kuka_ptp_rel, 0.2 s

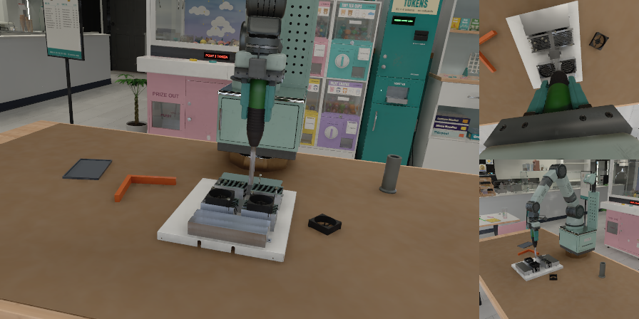R joints -7 25 3 113 -2 42 12, 427 40 255, 0 0 -100, 1 100 0, 37. Camera 1210 152 428, -93 -17 -33, -20 98 7

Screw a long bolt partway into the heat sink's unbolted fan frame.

PTP_REL {A1 3.07, A2 -4.82, A3 -0.27, A4 4.79, A5 0.51, A6 0.02, A7 -3.61}
GRIP(0.3)
